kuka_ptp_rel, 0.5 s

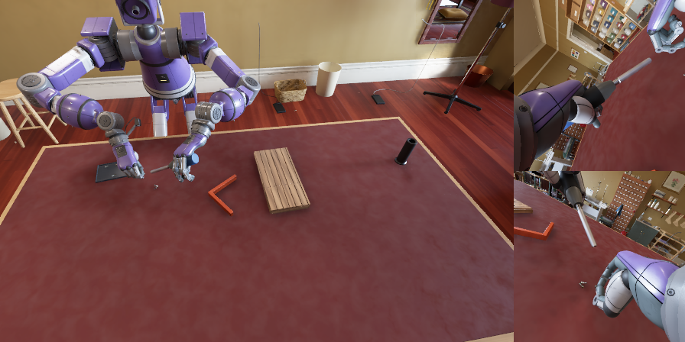R joints 113 42 -99 108 37 -51 82, 578 -56 47, 9 23 -97, 98 15 12, 0, tips 18 41 105, 19 53 107, 7 45 63, -10 43 56. L joints 92 40 -53 91 55 -45 -15, 694 136 142, 52 2 -85, -57 75 -33, 0, tips 18 -66 115, 21 -75 125, 5 -43 122, -13 -61 121. Torso joints 330. Base. Camera 1299 254 789, -67 12 -73, 16 99 2

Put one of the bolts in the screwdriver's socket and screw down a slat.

R: PTP_REL {A1 -7.54, A2 0.40, A3 8.54, A4 0.56, A5 -8.15, A6 -1.59, A7 18.68}
